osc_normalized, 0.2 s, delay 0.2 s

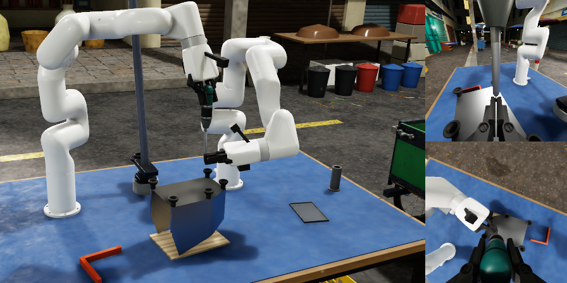R 392 61 479, 34 16 -93, 40 -92 -1, 34. L 397 84 274, -26 -95 -15, -97 26 0, 2. Camera 1766 -601 882, -84 42 -34, 43 90 5

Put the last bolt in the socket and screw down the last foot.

[-0.001, 0.000, -0.003, 0.004, 0.001, -0.206, 1.00, -0.011, 0.000, 0.000, -0.002, 0.001, 0.145, 1.00]
